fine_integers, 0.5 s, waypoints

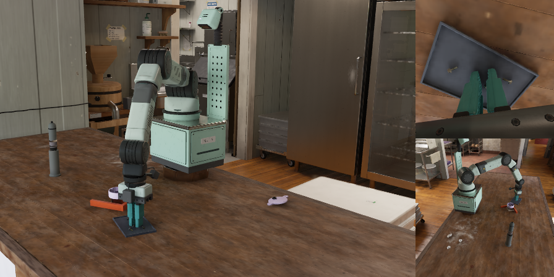R 459 306 16, 0 0 -100, -38 92 0, 13. Camera 1214 1442 597, -66 -71 -23, -74 68 1
45934,30601,1590,6162,-30786,-22,1259

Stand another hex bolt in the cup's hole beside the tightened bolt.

45924,30589,1501,6163,-30792,-30,860
